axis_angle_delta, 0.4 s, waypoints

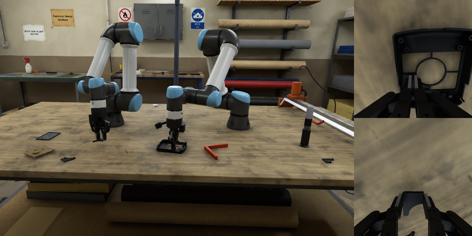R 428 -371 816, 14 5 -99, 46 88 11, 37. L 475 12 790, -1 -1 -100, -97 23 1, 1. Camera 1589 66 1260, -96 -3 -28, -4 100 1

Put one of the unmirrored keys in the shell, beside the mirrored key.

right position: 0.0 1.0 0.4; rotation: 0.56 0.81 0.20 3.8; gripper: 2.8
left position: -0.1 -0.1 0.0; rotation: -0.57 0.81 0.13 0.2; gripper: 1.5
